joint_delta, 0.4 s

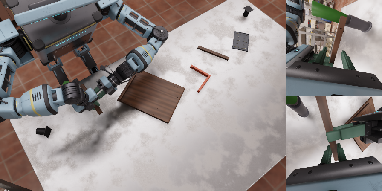R joints 127 36 -88 106 -77 75 69, 494 -75 925, -1 34 -94, 1 94 34, 18. L joints 95 34 -72 113 98 -35 61, 449 -67 922, -1 -94 -34, 0 34 -94, 46. Torso joints 337. Base. Camera 1039 -201 1961, -39 29 -88, 59 81 1

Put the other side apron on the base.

R500500500500500500500482 L500500500500500500500454
